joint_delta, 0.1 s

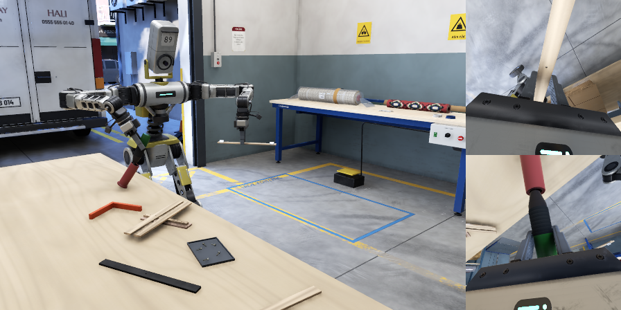R joints 96 74 -97 99 112 -65 138, 470 -310 948, 24 45 -86, -88 47 0, 37. L joints 89 59 -96 106 88 -84 -91, 432 271 881, 0 -1 -100, 67 -74 1, 26. Torso joints 371. Base. Camera 1998 -976 1306, -78 58 -24, 60 80 -1

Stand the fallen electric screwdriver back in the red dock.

R486551517492559507425463 L500500500501500500500490 B500500500
